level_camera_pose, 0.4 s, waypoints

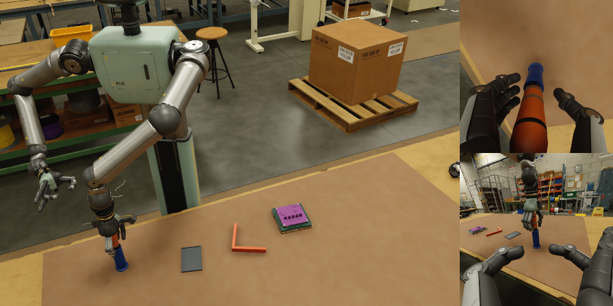R -690 975 1109, 72 4 -69, -69 1 -72, 36, tips 0 -28 129, 23 103 129, 0 26 131, -23 103 129. L -464 1057 915, -3 100 2, 4 2 -100, 57, tips 0 39 145, 23 -35 147, 0 -36 147, -23 -35 147. Base. Camera 1190, -3 59 81, 100 5 0
R327744527572504431431501428036t500500500i500500500m500500500r500500500 L384764479497600502504502400057t500500500i500500500m500500500r500500500 B500500500

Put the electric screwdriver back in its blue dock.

L384762479497600502504502400061t500502500i500495500m500497500r500496500
